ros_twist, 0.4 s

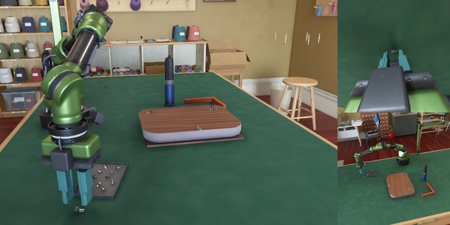R 103 -539 35, 0 0 -100, -94 34 0, 28. Camera 200 -1078 375, 15 94 -32, 99 -16 -1

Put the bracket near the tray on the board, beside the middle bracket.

twist: {linear: {x: -0.003, y: 0.000, z: -0.026}, angular: {x: 0.00, y: 0.00, z: 0.00}}
gripper: {position: 0.028}
